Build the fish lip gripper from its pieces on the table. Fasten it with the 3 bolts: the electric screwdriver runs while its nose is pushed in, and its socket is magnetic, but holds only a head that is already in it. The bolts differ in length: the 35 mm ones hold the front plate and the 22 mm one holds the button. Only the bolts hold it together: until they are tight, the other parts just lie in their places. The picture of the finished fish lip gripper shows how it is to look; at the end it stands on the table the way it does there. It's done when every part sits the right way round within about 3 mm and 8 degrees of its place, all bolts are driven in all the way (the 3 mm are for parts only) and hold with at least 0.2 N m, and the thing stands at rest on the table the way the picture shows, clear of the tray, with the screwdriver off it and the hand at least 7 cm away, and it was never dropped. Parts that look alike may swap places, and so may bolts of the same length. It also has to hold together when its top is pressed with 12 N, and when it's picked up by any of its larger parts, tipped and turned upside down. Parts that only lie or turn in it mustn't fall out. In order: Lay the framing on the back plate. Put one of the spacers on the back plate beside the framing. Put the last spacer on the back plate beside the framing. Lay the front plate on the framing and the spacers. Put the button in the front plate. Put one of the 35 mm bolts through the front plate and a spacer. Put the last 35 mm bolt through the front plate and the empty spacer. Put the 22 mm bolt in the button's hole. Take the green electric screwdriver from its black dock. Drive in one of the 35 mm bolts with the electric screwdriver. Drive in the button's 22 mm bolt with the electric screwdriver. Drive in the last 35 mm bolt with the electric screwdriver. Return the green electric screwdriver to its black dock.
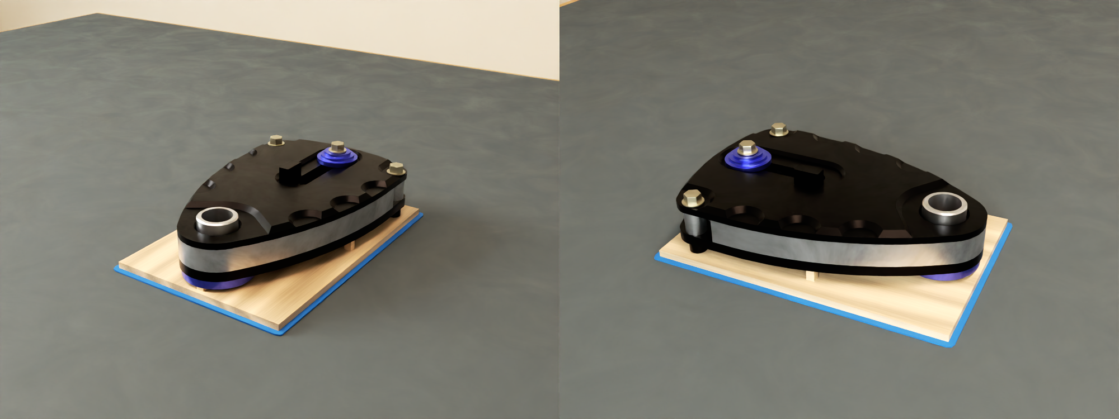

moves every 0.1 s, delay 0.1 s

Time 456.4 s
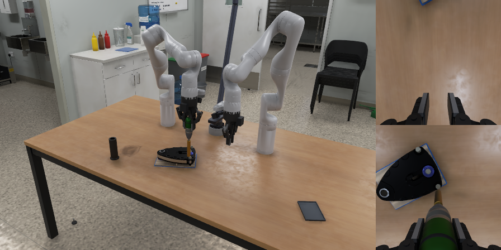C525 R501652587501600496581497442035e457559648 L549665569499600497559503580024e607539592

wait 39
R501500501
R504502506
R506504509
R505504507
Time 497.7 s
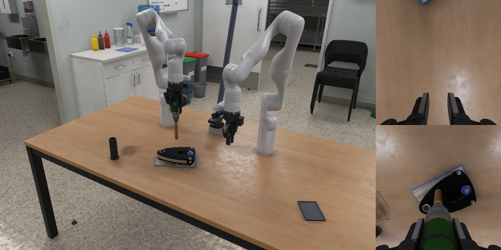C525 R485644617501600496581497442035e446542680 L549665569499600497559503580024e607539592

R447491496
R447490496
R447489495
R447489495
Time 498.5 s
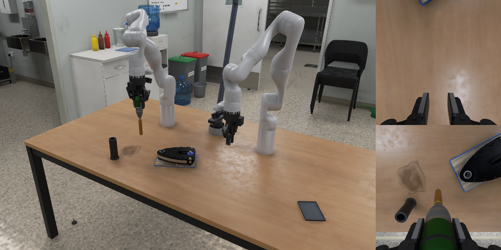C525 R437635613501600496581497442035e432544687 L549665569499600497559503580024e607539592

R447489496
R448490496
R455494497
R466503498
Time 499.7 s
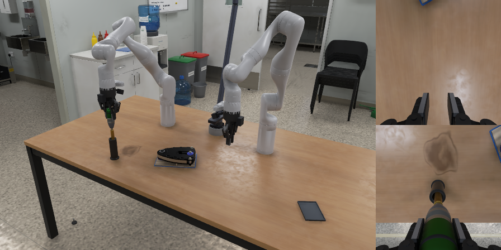C525 R404651611501600497581497442035e415554683 L549665569499600497559503580024e607539592

R500529500
R500519500
R500512500
R500508500
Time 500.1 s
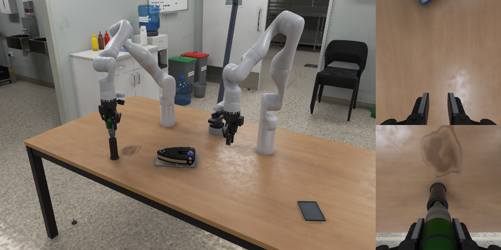C525 R403664611501600497581497442035e411557680 L549665569499600497559503580024e607539592

R500507500
hold
R501500500
hold
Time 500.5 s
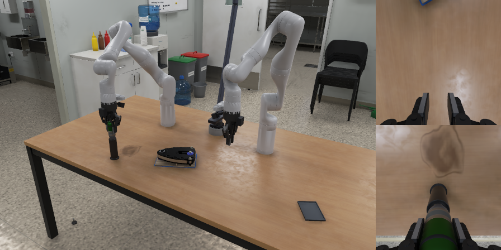C525 R403667611501600497581497442035e411558680 L549665569499600497559503580024e607539592

hold
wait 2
R501500499500500499520
hold
hold
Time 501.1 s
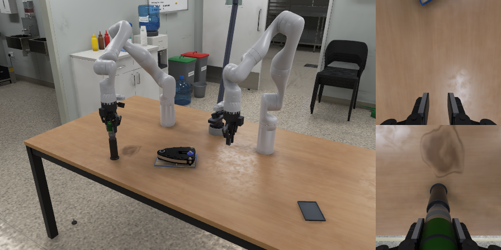C525 R403667611501600497581498442035e411558680 L549665569499600497559503580024e607539592

R500500501500500500500
hold
hold
R499499501
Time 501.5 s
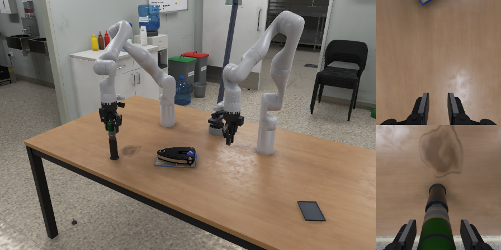C525 R404667611501600497581497442055e411558679 L549665569499600497559503580024e607539592

R499492501
R500484501
R500476499
R500472499
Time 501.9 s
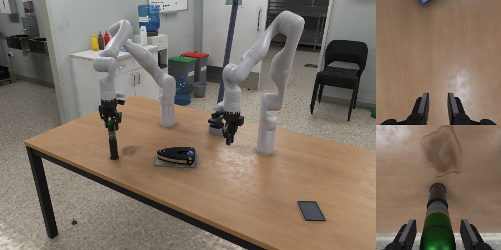C525 R404662611501600497581497442055e412557681 L549665569499600497559503580024e607539592

R500469499
R501471499
R500474499
R500479500
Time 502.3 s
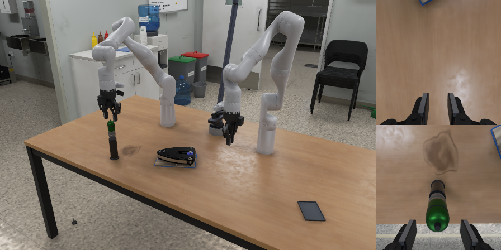C525 R404650611501600496581497442055e415554683 L549665569499600497559503580024e607539592

R500489500
hold
hold
hold
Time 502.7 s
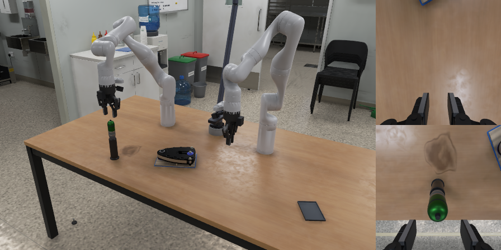C525 R404646611501600496581497442055e416553684 L549665569499600497559503580024e607539592

hold
hold
hold
hold
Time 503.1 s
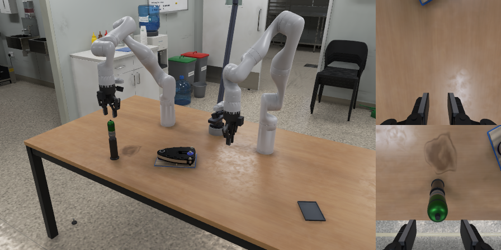C525 R404646611501600497581497442056e416553684 L549665569499600497559503580024e607539592

hold
hold
hold
hold
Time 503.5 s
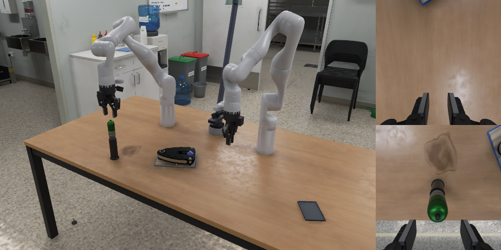C525 R404646611501600497581497442056e416553684 L549665569499600497559503580024e607539592

done
